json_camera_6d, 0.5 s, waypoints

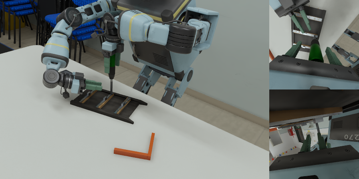R -160 -15 1254, 94 15 31, -20 -51 84, 24. L -99 -101 1239, -7 88 47, 41 -41 82, 84. Base. Camera 1461, 8 -86 -50
{"right": {"position": [-0.160, -0.015, 1.254], "rotation": [-0.281, 0.850, 0.445, -0.197, -0.505, 0.840], "gripper": 0.024}, "left": {"position": [-0.099, -0.101, 1.239], "rotation": [-0.909, -0.254, 0.331, 0.411, -0.405, 0.816], "gripper": 0.084}, "base": [0.000, 0.000, 0.000]}

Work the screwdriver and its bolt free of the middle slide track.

{"right": {"position": [-0.160, -0.015, 1.254], "rotation": [-0.281, 0.850, 0.445, -0.197, -0.505, 0.840], "gripper": 0.024}, "left": {"position": [-0.100, -0.102, 1.240], "rotation": [-0.909, -0.253, 0.333, 0.412, -0.413, 0.812], "gripper": 0.044}, "base": [0.000, 0.000, 0.000]}
